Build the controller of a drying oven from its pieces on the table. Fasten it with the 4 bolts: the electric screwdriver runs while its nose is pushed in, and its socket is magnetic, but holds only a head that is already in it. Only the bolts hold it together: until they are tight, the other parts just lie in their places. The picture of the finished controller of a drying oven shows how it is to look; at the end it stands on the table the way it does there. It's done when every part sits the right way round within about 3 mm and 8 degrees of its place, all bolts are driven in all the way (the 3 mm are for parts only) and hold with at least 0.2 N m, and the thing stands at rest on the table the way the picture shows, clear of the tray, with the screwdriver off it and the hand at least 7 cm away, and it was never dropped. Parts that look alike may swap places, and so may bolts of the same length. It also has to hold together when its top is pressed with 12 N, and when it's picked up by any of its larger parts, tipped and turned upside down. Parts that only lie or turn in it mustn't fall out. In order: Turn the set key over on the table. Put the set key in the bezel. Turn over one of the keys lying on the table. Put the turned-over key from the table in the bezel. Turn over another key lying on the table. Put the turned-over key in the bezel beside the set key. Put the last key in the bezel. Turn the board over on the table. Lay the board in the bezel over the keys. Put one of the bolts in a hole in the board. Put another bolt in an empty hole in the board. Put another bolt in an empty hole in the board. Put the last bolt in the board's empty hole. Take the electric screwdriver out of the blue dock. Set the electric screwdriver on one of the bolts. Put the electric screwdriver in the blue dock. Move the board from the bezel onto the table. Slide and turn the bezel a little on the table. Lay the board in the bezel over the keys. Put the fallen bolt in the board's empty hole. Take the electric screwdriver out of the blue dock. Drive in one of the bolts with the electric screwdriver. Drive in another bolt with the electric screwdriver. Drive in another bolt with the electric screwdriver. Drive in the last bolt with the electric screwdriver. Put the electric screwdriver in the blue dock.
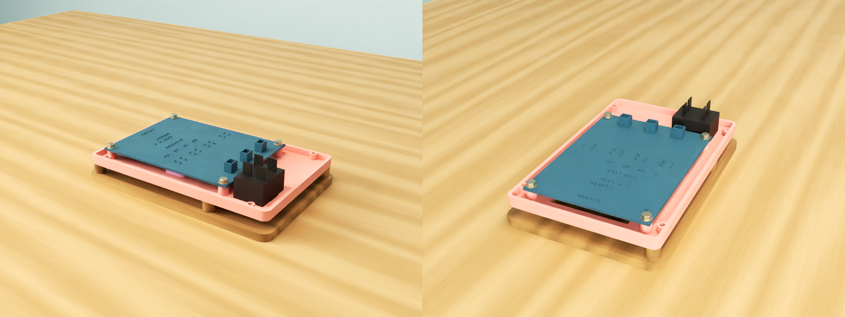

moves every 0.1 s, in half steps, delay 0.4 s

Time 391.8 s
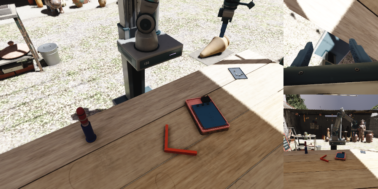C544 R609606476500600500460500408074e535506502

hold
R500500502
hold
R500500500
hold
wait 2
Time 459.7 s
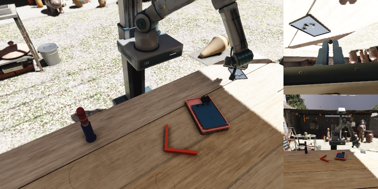C544 R629651461523572566406501533008e574544464

R418500430465446496500
R420500431467446493500
R422500432467446490500
R421502429468446488500
R419502428470448485500
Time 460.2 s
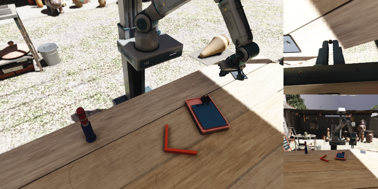C544 R606650440492591540402500480008e572538469

R420502426472448481500
R421502429474448478500
R424502431475448476500
R427502430478450474500
R431510435483452474500
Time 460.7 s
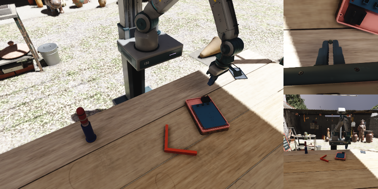C544 R585651421493599509423500436008e560528468

R437520441486458476500
R453526457490468481500
R468528472494478487500
R483528486497488494500
R492526493
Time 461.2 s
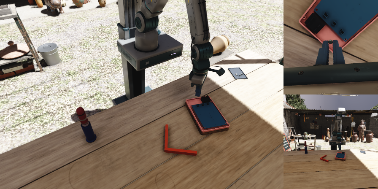C544 R567653403516598492458499409008e535523454

R498520499
R498512499
hold
R500502500
hold
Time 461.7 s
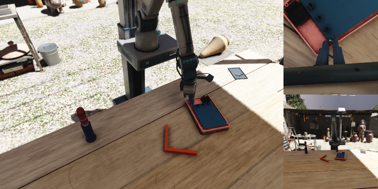C544 R562660399522597492468499405008e526527445

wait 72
R500500500501500498500
R500502500
R500506500
R500508500
R500508500
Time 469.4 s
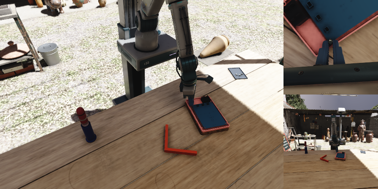C544 R562661399523597492468499405008e525528444

R500506500
R500506500
R500504500
R500504500
hold
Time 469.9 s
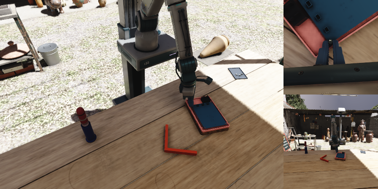C544 R562663399523597492468500405008e525530442

hold
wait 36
R500500500500498500514
R500500500500498500505
hold
hold
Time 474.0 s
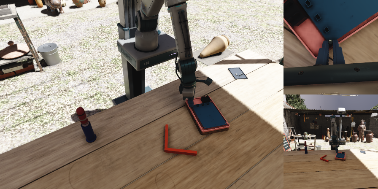C544 R562664399523597492468500405008e525530442

hold
hold
hold
hold
hold
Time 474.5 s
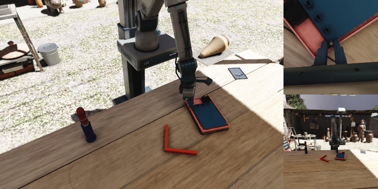C544 R562664399523597492469500405013e525530442

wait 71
R500498500
R499490502
R501480505500498500503e508486518
R507468511501494503500
R515460522502484508500
R521456540503472515500
R530460556503460523500
R534472568504448530500
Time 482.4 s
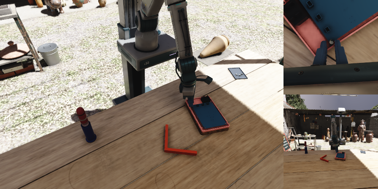C544 R563661400523597492469500405016e526527445

R537484572501440535500
R534494568495434536500
R537498560491432536500
R543500550486432536500
R549502540482432536500
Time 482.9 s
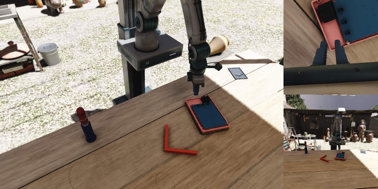C544 R570651413505600500504499400016e541521460

R557502533478432531500
R566500529473432526500
R573500530470432524500
R582500534467434520500
R590500536469438514500
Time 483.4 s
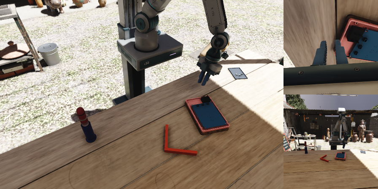C544 R580651426479597485557500418016e556522473

R594500538469442510500e551532603
R592500541471446506500
R589502549473450503500
R587502553472452500500
R587502557473456498500
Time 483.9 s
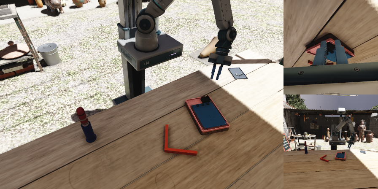C544 R604651436484581444596500472016e575530501

R582504561477458496500
R577510563480460495500
R572520567481462493500
R568526567482466492500
R559532562483470493500e511564569
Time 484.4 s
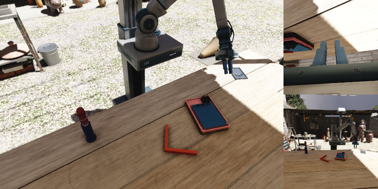C544 R628651450512564424599500516016e582540527

R548536553487476495500
R534538541491482495500
R521532524496488495500
R508522509
R501512503
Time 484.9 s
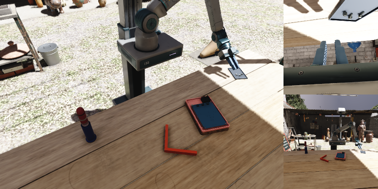C544 R645658468540550423589500546016e585556545

hold
hold
R498500499
hold
hold
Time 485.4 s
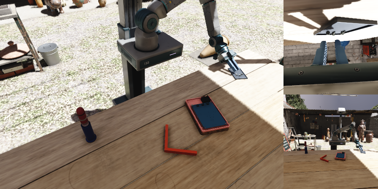C544 R649664472546547425586499552016e586562548

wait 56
R500500500500500500496
R501500498
R502502497
R501504494
R501508491500502500500
R502512489
R504514489
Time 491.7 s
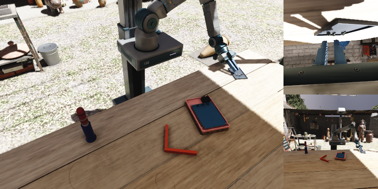C544 R649664472546547425586499552012e587562548

R505514491
R503510495
R500508496
R499506497
hold
